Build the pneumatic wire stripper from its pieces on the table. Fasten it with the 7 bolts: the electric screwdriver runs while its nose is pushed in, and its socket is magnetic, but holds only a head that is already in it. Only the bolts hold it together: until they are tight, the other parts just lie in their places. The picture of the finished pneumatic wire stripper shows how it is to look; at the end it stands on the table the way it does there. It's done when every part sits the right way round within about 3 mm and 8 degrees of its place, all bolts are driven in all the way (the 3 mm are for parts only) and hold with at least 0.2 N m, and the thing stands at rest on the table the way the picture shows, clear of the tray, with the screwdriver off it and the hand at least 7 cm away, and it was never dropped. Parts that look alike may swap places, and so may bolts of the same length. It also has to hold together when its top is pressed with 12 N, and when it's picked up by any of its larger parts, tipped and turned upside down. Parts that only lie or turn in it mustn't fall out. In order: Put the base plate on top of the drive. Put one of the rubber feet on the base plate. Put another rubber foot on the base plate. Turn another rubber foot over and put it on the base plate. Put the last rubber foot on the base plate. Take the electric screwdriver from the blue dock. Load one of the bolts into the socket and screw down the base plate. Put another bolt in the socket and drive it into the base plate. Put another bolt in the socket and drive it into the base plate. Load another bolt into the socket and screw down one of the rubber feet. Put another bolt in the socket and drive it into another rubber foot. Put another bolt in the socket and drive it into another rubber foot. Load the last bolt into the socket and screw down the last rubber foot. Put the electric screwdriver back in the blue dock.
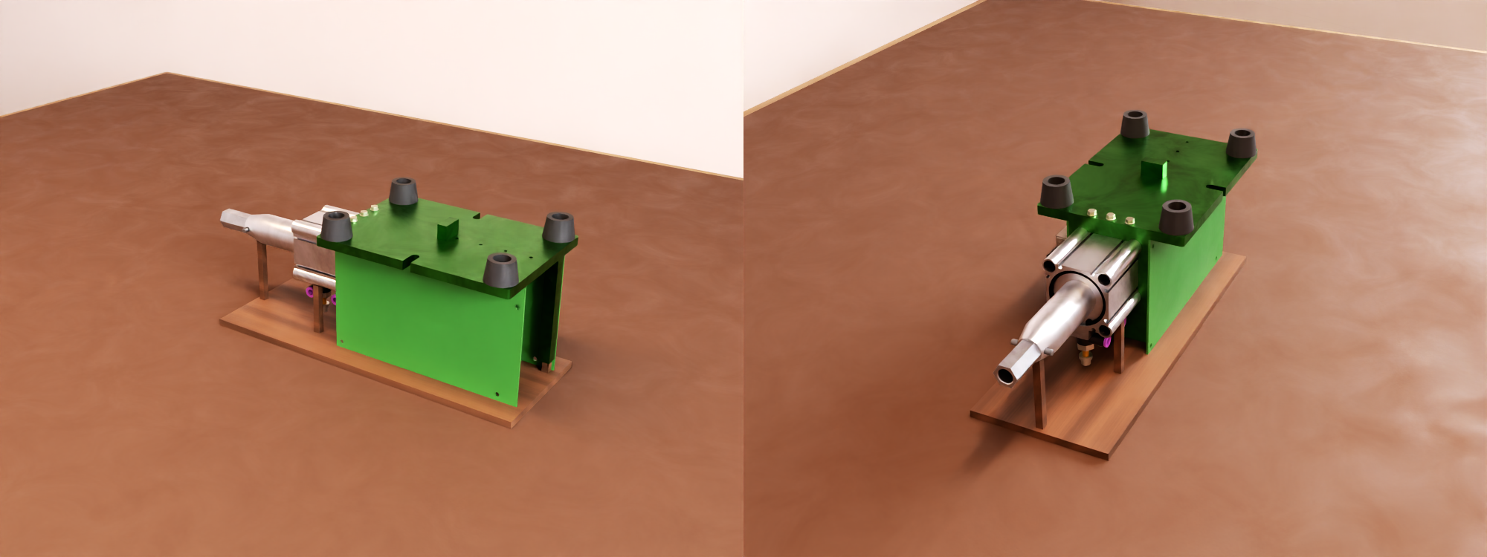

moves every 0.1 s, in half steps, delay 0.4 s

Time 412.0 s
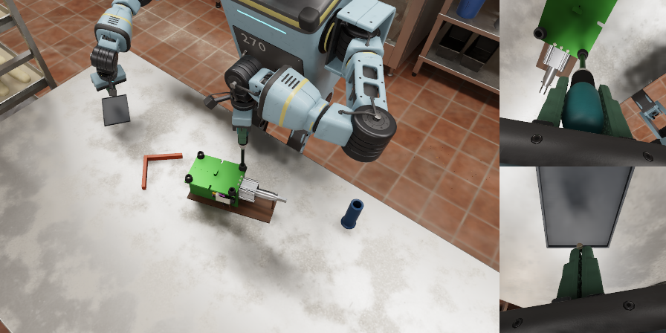C554 R374753518481595523417497445002e403681577 L498701423499600500507500600034e566653385

R533492458483506493500
R533494460483504493500
R537494459483504493500 L500510500
R538492457483506493500
R538492457483506493500
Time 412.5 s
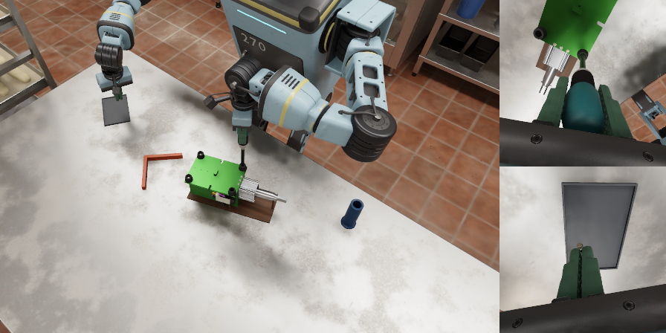C554 R384750507488599509414494450002e403681577 L498701423499600500507500600034e566653385

R536490457483504493500 L500510500
R533488458485504494500
R532488455483506493500
R534490456483506493500
R536492457483504493500
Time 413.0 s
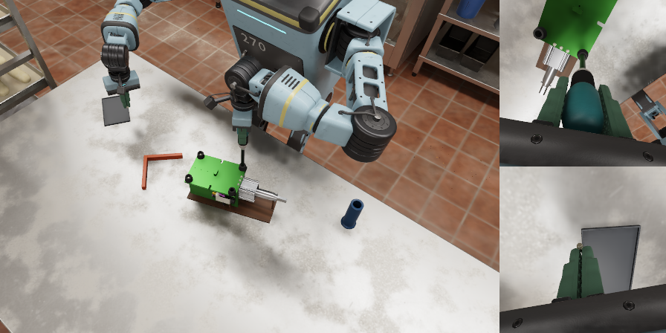C554 R394748495494600493411492455002e403683575 L498701423499600500507500600034e566653385

R539492456483504493500
R540492458483504495500
R538492462483506495500
R536490461483506493500
R535490458485504494500 L500510500
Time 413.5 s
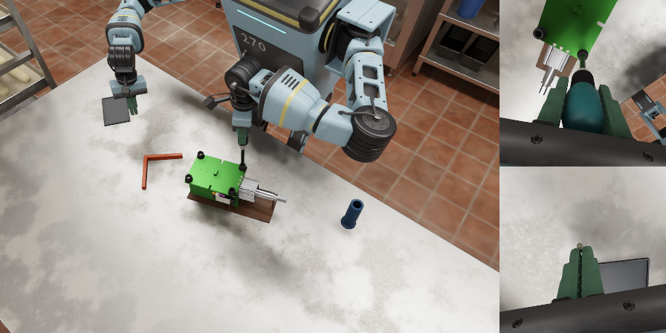C554 R404745483500598478408491461002e403688572 L498701423499600500507500600034e566653385

R536490457485504494500e501516483
R536488461483506493500
R536486461483506493500
R534486460483504493500
R533488458483504493500 L500510500
